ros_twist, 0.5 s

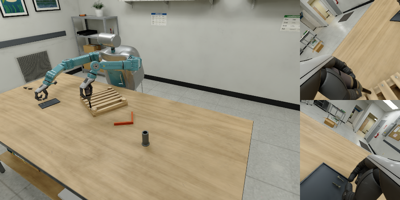R 798 -279 29, 19 12 -97, 95 -28 15, 0, tips 17 37 106, 18 57 108, 6 43 74. L 712 201 156, -7 3 -100, -96 26 8, 25, tips 18 -27 123, 23 -67 124, 6 -67 123. Base. Camera 1487 1180 761, -75 -45 -49, -50 87 -2

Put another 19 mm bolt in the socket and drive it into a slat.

right_twist: {linear: {x: 0.000, y: 0.000, z: 0.000}, angular: {x: 0.00, y: 0.00, z: 0.00}}
right_gripper: {position: 0.000}
right_thumb: {thumb_x: 0.000, thumb_y: 0.000, thumb_z: 0.000}
right_index: {index_x: 0.000, index_y: 0.000, index_z: 0.000}
right_middle: {middle_x: 0.000, middle_y: 0.000, middle_z: 0.000}
left_twist: {linear: {x: 0.001, y: 0.000, z: -0.002}, angular: {x: 0.00, y: 0.00, z: 0.00}}
left_gripper: {position: 0.008}
left_thumb: {thumb_x: 0.003, thumb_y: 0.000, thumb_z: 0.000}
left_index: {index_x: 0.000, index_y: 0.000, index_z: 0.000}
left_middle: {middle_x: 0.000, middle_y: 0.000, middle_z: 0.000}
cmd_vel: {linear: {x: 0.000, y: 0.000}, angular: {z: 0.000}}
